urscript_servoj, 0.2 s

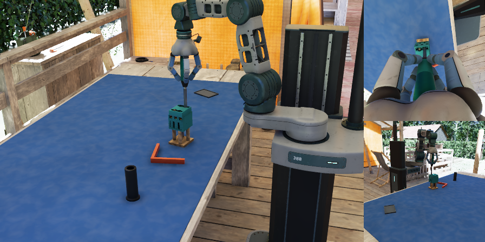R joints 91 26 8 96 -1 76 -141, -103 -487 283, 0 0 -100, 91 42 0, 28, tips 0 -20 156, 22 0 156, 0 27 157, -24 0 157. Torso joints 573. Base. Camera 1505 34 823, -87 -29 -40, -31 95 -3
servoj([1.5822, 0.4564, 0.1431, 1.6717, -0.0129, 1.3238, -2.4616])
rq_move(211)
set_thumb([0.000, -0.020, 0.156])
set_index([0.022, 0.000, 0.156])
set_middle([0.000, 0.027, 0.157])
set_ring([-0.024, 0.000, 0.157])
set_torso([0.573])
set_base([0.000, 0.000, 0.0000])

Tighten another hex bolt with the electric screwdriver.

servoj([1.5804, 0.4566, 0.1494, 1.6851, -0.0064, 1.3070, -2.4657])
rq_move(234)
set_thumb([0.000, 0.005, 0.140])
set_index([-0.018, 0.000, 0.129])
set_middle([0.000, -0.015, 0.129])
set_ring([0.016, 0.000, 0.129])
set_base([0.000, 0.000, -0.0001])
